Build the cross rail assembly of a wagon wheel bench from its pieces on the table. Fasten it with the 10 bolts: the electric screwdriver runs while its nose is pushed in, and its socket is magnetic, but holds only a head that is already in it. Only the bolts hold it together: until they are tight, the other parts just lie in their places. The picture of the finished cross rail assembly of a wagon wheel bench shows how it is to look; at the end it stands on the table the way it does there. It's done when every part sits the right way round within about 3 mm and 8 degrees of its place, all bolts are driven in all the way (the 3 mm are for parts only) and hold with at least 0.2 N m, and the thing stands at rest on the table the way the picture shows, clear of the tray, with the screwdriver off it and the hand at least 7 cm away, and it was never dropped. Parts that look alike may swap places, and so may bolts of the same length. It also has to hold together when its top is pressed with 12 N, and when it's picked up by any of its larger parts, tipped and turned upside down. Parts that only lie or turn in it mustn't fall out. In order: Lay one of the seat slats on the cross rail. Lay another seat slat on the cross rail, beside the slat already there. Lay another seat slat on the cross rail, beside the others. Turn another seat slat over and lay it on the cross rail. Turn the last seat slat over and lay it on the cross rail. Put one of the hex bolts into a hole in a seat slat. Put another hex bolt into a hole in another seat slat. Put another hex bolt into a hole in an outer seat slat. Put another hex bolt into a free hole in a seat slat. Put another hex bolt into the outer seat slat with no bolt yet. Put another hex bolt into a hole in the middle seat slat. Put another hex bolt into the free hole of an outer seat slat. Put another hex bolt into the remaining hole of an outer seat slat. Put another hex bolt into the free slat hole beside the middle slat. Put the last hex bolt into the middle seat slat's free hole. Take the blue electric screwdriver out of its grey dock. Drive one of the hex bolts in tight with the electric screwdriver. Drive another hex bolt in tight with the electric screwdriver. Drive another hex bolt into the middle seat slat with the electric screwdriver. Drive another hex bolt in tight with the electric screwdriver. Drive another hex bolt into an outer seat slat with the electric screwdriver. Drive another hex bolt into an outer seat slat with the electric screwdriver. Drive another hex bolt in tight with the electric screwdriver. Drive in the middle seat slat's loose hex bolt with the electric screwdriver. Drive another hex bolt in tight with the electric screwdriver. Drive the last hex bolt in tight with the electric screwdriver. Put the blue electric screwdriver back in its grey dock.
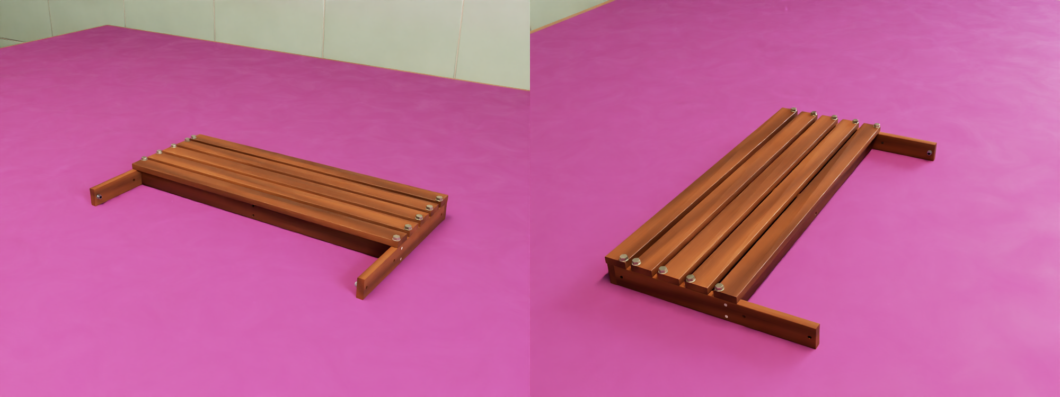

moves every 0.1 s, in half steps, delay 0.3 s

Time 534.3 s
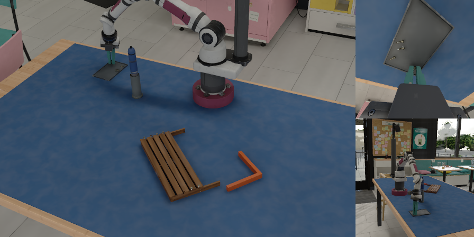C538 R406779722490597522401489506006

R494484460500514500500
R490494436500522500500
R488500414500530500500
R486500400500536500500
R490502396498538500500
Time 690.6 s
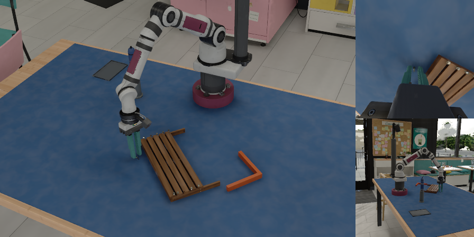C538 R447778558513596476574506567015

R502498496454496452500
R502498498454498452500
R502500498454498452500
R502500500462498462500
R502502500474498474500
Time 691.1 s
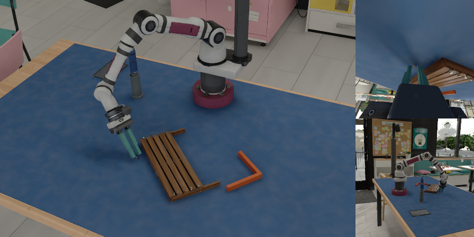C538 R447778557550566444574502568015

R502502500486498484500
hold
hold
hold
hold
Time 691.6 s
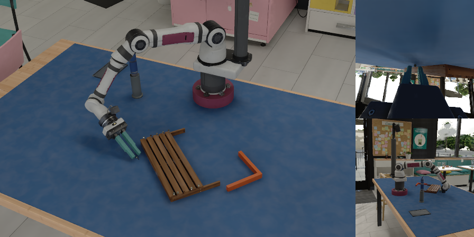C538 R447778557561546435573501569015

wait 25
R500502500
R500504500
R500504500
R500504500500500500485
hold
hold
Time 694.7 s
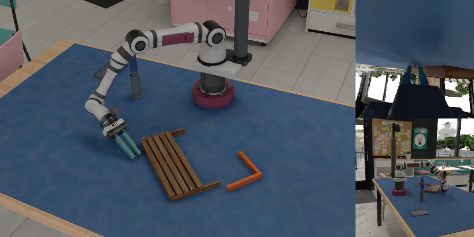C538 R447778557561546435573500569015

hold
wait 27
R500498500
R500488500
R502478500
R504468496500498502500
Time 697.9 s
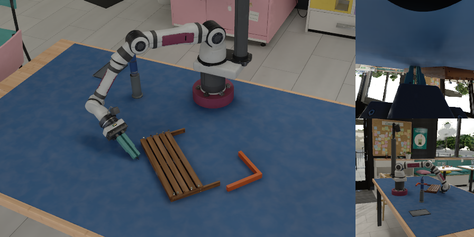C538 R447779557561546435573500569006

R506464488502494508500
R514472474508488518500
R522482458512482530500
R532488442516476540500
R540490432518472548500
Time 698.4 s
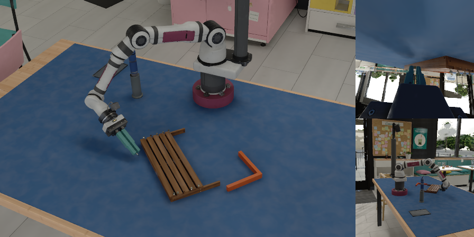C538 R449771554560552439570504572006

R544490430520472552500
R548490428520470554500
R552490430522470554500
R556490432520470554500
R558490434520470552500
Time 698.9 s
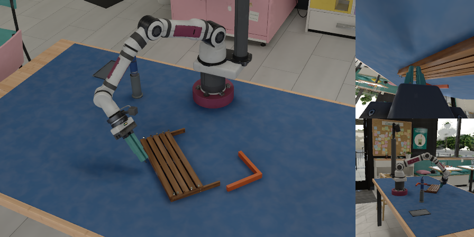C538 R460769537542583465544515588006

R560492434520470552500
R562492436520470552500
R566492442518470552500
R564494448518472548500
R556500456516476542500
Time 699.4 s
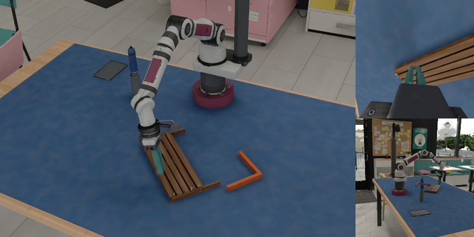C538 R476767520503599490511510599006

R542512466512482532500
R530520478506488522500
R516520488502494510500
R506516494
R500508498500498500500
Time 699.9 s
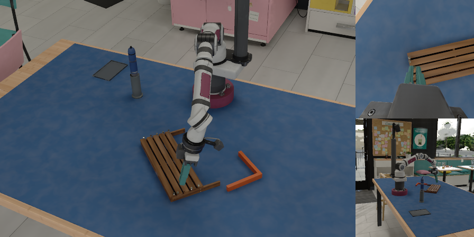C538 R489768510472596500491498600006

hold
hold
hold
hold
hold
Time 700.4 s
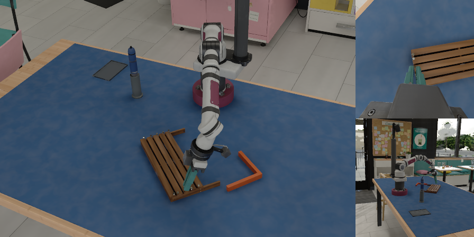C538 R491770509469595499488497599006

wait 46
R500502502
R500504502
R500508502
R500510500
R500512500
R500510500
R500508500
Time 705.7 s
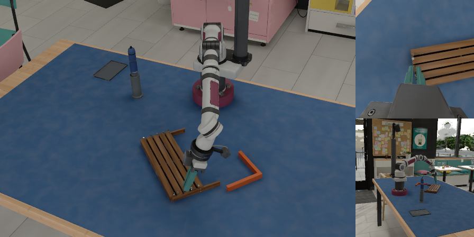C538 R491772509469595499489497599006

R500506500
R500504500
hold
hold
hold
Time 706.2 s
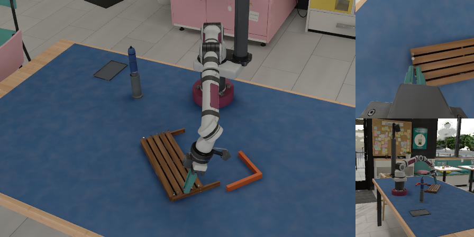C538 R491774509469595499488497599006

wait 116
R500500500500500498514
R500500500500500498506
hold
hold
hold
hold
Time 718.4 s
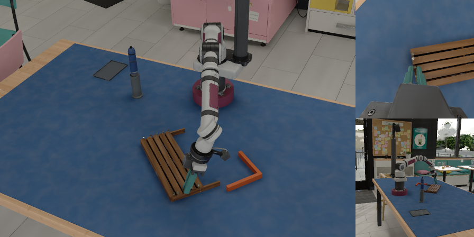C538 R491774509470595499488497599018

R500498500
R500488500
R500476502500502500500
R498468508502504502500
R492464520502506502500
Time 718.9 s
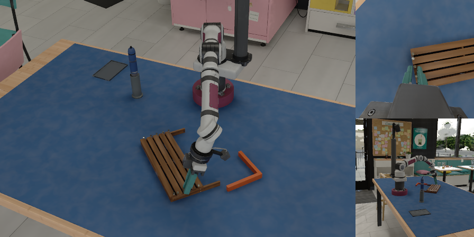C538 R491773509470595499488497599012

R482468540502512502500
R474474560502520504500
R468472580504526506500
R462468594504530506500
R460466600506534506500
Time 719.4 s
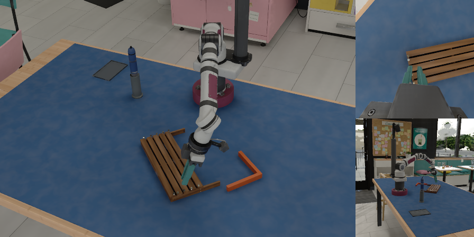C538 R487765517468595503498496600012

R460464600506534506540
R460464602506534506540
R460464604506534506540
R462466604508534506540
R462466604508534506527
